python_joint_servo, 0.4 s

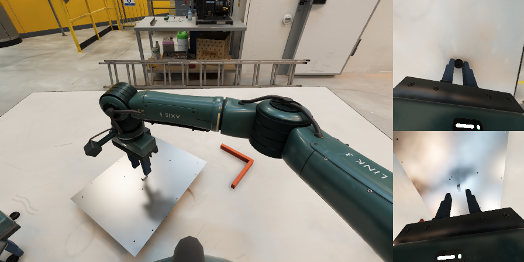R joints 83 -11 -87 66 -98 91 -68, 436 138 106, 0 0 -100, 57 82 0, 34. L joints 101 104 -125 128 -108 72 -92, 255 420 17, 0 0 -100, -87 50 0, 20. Torso joints 330. Base. Camera 114 -3 507, 76 -3 -65, -3 -100 0
right.servo_j([1.449, -0.195, -1.515, 1.151, -1.714, 1.591, -1.193])
right.gripper.move(0.034)
left.servo_j([1.755, 1.812, -2.189, 2.229, -1.886, 1.260, -1.606])
left.gripper.move(0.020)
torso.move(0.330)
base.move(0.000, 0.000, 0.000)

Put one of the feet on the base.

right.servo_j([1.396, -0.085, -1.421, 1.202, -1.625, 1.560, -1.133])
right.gripper.move(0.026)
left.servo_j([1.759, 1.822, -2.169, 2.238, -1.876, 1.282, -1.611])
left.gripper.move(0.009)
